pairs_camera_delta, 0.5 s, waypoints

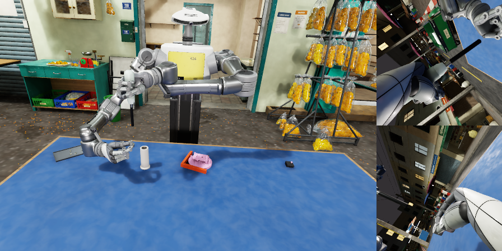R -224 83 850, 97 -25 8, 19 45 -87, 0, tips 19 45 122, 20 56 123, 7 48 68, -11 46 60. L -214 -100 694, -12 51 -85, 99 1 -14, 0, tips 19 -51 133, 17 -65 134, 7 -41 79, -10 -36 73. Base. Camera 628, 5 -90 -43

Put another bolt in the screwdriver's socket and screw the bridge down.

R: position x=+0 y=+0 z=+0 grip=+1 thumb thumb_x=+0 thumb_y=+4 thumb_z=-2 index index_x=+1 index_y=-3 index_z=-1 middle middle_x=+0 middle_y=+0 middle_z=+0 ring ring_x=+0 ring_y=-1 ring_z=+0 | L: position x=+0 y=+0 z=+0 rotation rx=+0.3 ry=+0.0 rz=+0.0 thumb thumb_x=+0 thumb_y=-3 thumb_z=-1 index index_x=+0 index_y=+2 index_z=+0 middle middle_x=+0 middle_y=-2 middle_z=-5 ring ring_x=+0 ring_y=-5 ring_z=-7 | base forward=+0 left=+0 turn_left=+0.0
